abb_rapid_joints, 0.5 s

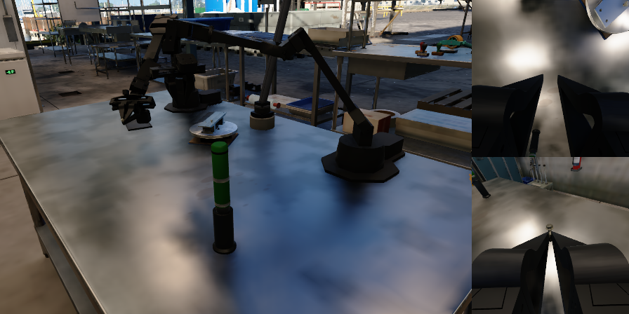R joints 36 22 105 -33 -13 -148, 519 -102 111, 64 63 -44, 68 -73 -5, 3. L joints 46 37 41 0 103 -59, 420 97 195, 0 0 -100, -97 26 0, 18. Camera 915 945 438, -58 -71 -40, -77 64 -3
T_ROB_R: MoveAbsJ [36.3,22.1,105.3,-32.7,-13.1,-148.1], vmax, fine, tool0;
T_ROB_R: g_MoveTo 2.9;
T_ROB_L: MoveAbsJ [46.0,36.6,40.8,-0.1,102.8,-58.9], vmax, fine, tool0;
T_ROB_L: g_MoveTo 18.4;

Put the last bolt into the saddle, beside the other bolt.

T_ROB_R: MoveAbsJ [42.5,26.6,100.7,-40.5,-26.6,-145.4], vmax, fine, tool0;
T_ROB_R: g_MoveTo 0.0;
